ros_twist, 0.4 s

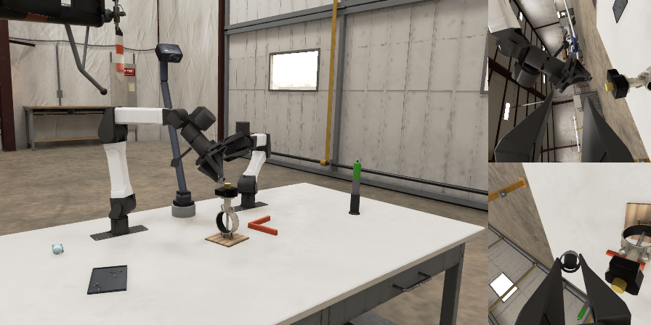R 404 -105 246, 58 40 -71, -73 -12 -67, 26. L 183 55 283, 58 -82 0, 35 24 -91, 42. Camera 1438 -815 511, -77 61 -17, 62 79 2

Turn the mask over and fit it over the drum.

right_twist: {linear: {x: -0.083, y: 0.090, z: 0.066}, angular: {x: 0.65, y: -0.08, z: 0.10}}
right_gripper: {position: 0.016}
left_twist: {linear: {x: 0.000, y: 0.000, z: 0.000}, angular: {x: 0.00, y: 0.00, z: 0.00}}
left_gripper: {position: 0.042}
